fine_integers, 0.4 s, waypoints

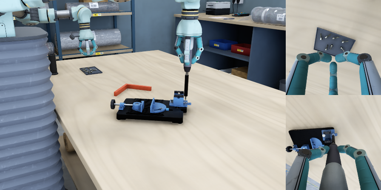R 664 -299 199, 0 0 -100, 34 -94 0, 22, tips 0 -19 146, 17 10 146, -16 9 146. L 510 459 93, 3 -11 -99, -72 69 -10, 11, tips 0 14 133, 11 -7 133, -12 -7 133. Base. Camera 49 -1140 438, 43 84 -34, 89 -46 -1
66413,-29902,19895,-30936,-5444,31,2214,0,-1936,14566,1677,966,14610,-1608,913,14608,51027,45858,9257,12281,-28700,1746,1082,0,1360,13283,1147,-652,13270,-1166,-666,13258,0,0,0

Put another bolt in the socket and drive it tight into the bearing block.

66396,-29883,19892,-30931,-5442,25,721,200,464,13166,-1414,-1227,12113,794,-573,13007,52063,49101,7309,19977,-24190,73,1072,0,1315,13313,1174,-692,13310,-1186,-682,13274,0,-11,-2
